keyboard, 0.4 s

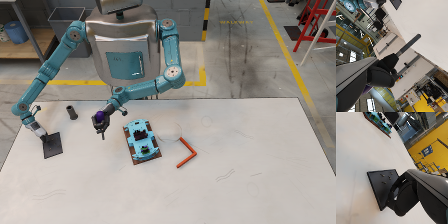R -695 1139 734, -2 99 -15, 77 -8 -63, 0, tips 18 39 106, 19 55 107, 6 45 63. L -307 881 620, 17 0 -98, 98 0 17, 0, tips 36 -64 103, 19 -36 72, 6 -35 71. Base. Camera 1148, -1 77 64, 100 1 0

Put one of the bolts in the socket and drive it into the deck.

R> r25
